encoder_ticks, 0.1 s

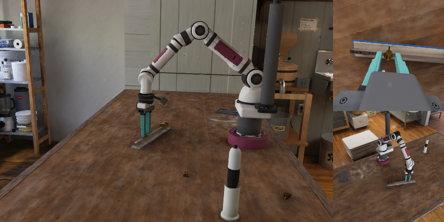R joints -8 47 92 -13 48 15, 445 59 41, 0 0 -100, -34 -94 0, 29. Camera 251 1308 470, 8 -96 -25, -100 -9 2
1961,2579,3093,1904,2589,2222,29

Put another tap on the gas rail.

1961,2574,3094,1903,2592,2222,29
